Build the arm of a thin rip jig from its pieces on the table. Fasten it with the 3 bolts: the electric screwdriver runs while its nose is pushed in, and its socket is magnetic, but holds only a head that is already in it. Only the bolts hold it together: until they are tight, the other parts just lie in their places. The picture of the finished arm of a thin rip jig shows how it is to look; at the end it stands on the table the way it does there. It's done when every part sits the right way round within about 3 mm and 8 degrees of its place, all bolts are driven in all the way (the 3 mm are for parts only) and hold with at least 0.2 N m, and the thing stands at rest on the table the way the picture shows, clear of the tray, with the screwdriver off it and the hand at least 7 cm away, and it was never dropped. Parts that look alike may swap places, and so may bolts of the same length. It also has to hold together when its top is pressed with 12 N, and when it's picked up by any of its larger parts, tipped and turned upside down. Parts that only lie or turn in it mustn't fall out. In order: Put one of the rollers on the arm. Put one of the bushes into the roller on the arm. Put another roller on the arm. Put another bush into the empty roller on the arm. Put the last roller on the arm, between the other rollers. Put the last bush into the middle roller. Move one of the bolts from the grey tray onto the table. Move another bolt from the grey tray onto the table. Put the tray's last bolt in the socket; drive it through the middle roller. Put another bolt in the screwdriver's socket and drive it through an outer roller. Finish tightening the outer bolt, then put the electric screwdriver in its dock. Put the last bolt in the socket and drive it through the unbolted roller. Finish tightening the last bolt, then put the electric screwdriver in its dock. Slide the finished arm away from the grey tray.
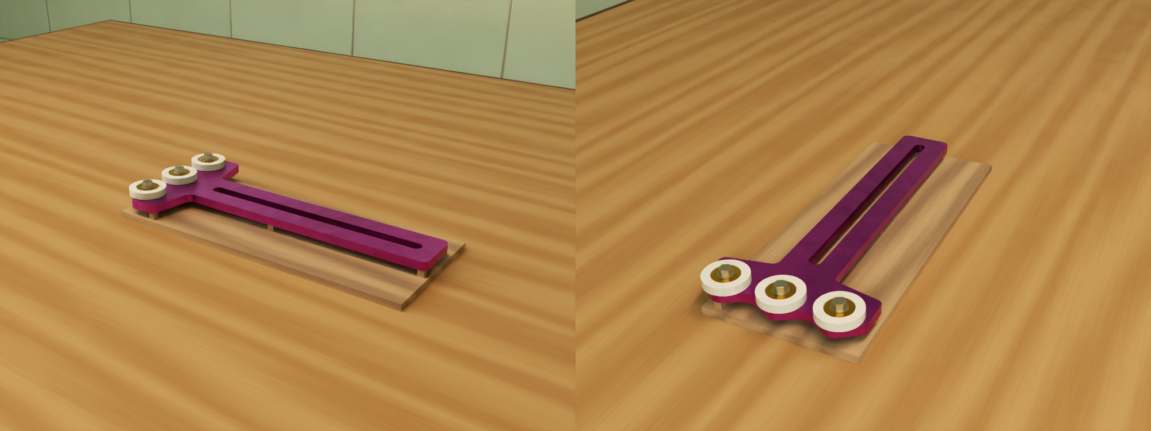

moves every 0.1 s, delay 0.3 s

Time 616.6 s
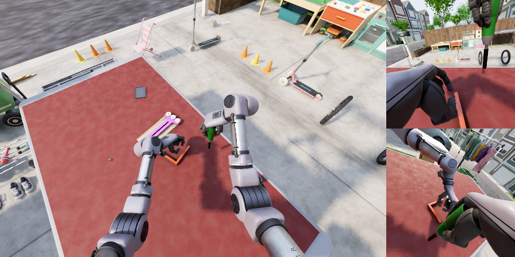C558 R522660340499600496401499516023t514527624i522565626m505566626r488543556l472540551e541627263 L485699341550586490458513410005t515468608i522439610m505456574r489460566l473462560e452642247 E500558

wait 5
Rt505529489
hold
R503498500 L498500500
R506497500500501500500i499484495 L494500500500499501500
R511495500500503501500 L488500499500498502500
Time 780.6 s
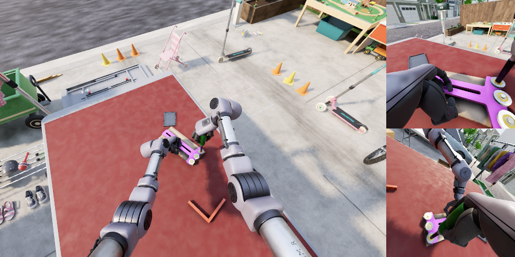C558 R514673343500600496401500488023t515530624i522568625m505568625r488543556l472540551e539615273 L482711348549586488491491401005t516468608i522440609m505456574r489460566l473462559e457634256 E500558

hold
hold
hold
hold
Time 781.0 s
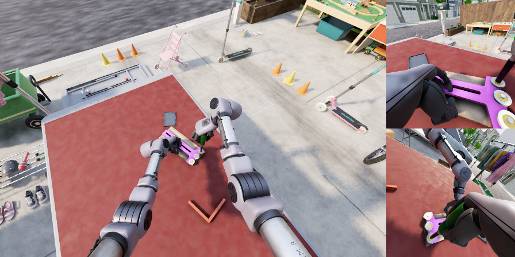C558 R514673343500600496401500488023t515530624i522568625m505568625r488543556l472540551e539615273 L482711348549586488491491401005t516468608i522440609m505456574r489460566l473462559e457634256 E500558

Rt503530487i499483495m500483493
Rt503529488
hold
hold
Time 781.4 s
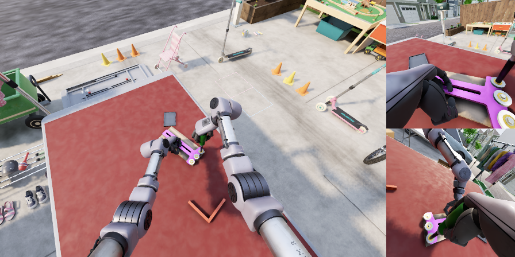C558 R513673343500600496401499488020t515532623i522567625m505567625r488543556l472540551e539615273 L482711348549586488491491401005t516468608i522440609m505456574r489460566l473462559e457634256 E500558

hold
Rt504529488
hold
hold
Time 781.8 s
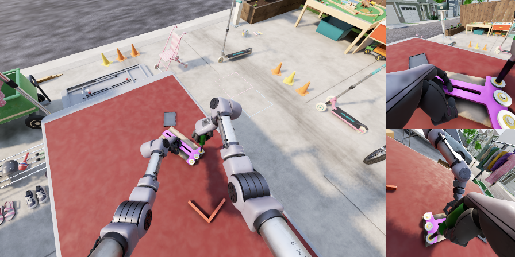C558 R513673343500600496401499488020t515532623i522566625m505567625r488543556l472540551e540615273 L482711348549586488491491401005t516468608i522440609m505456574r489460566l473462559e457634256 E500558

hold
hold
hold
hold
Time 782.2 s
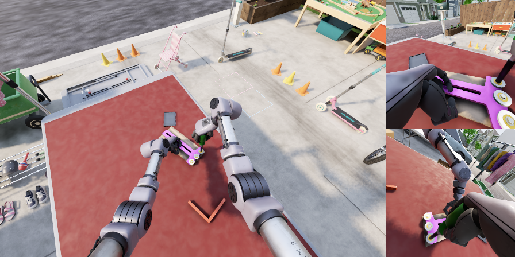C558 R513673343500600496401499488020t515532623i522566625m505567625r488543556l472540551e540615273 L482711348549586488491491401005t516468608i522440609m505456574r489460566l473462559e457634256 E500558

hold
hold
Rt505529488
hold
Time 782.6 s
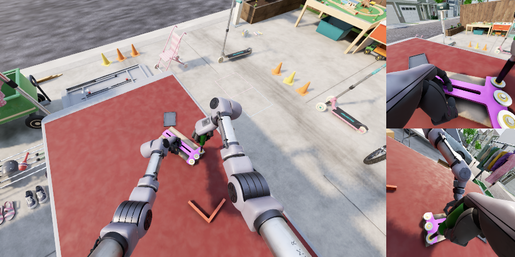C558 R513673343500600496401499488020t515532623i522566625m505567625r488543556l472540551e540615273 L482711348549586488491491401005t516468608i522440609m505456574r489460566l473462559e457634256 E500558

hold
Rm500484494
hold
hold
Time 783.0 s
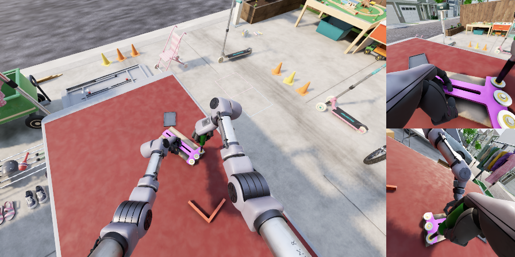C558 R513673343500600496401499488020t515532623i522566625m505567625r488543556l472540551e540615273 L482711348549586488491491401005t516468608i522440609m505456574r489460566l473462559e457634256 E500558

hold
hold
hold
hold
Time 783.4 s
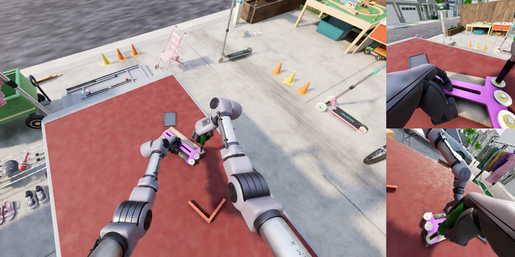C558 R513673343500600496401499488020t515532623i522567625m505567625r488543556l472540551e540615273 L482711348549586488491491401005t516468608i522440609m505456574r489460566l473462559e457634256 E500558

hold
hold
hold
hold
